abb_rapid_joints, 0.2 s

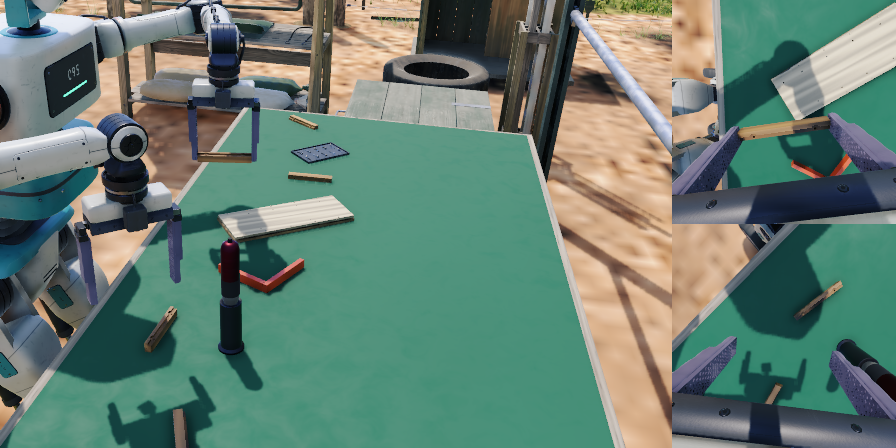R joints 102 73 -97 119 -85 92 -84, 381 -331 927, 0 0 -100, 77 64 0, 128. L joints 101 45 -90 115 100 -93 -7, 397 170 957, 0 0 -100, 98 21 0, 119. Torso joints 329. Base. Camera 804 -1293 1598, -9 88 -47, 99 13 6
T_ROB_R: MoveAbsJ [102.2,73.1,-97.4,119.0,-84.7,92.0,-84.2], vmax, fine, tool0;
T_ROB_R: g_MoveTo 128.0;
T_ROB_L: MoveAbsJ [100.6,44.8,-90.5,115.3,99.8,-93.2,-7.2], vmax, fine, tool0;
T_ROB_L: g_MoveTo 118.9;
Set_torso [328.9];
Set_base [0.0,0.0,0.0];

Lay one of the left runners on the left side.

T_ROB_L: MoveAbsJ [98.1,45.0,-91.0,115.1,97.2,-92.0,-16.8], vmax, fine, tool0;
T_ROB_L: g_MoveTo 109.1;
Set_base [-0.2,0.0,0.0];
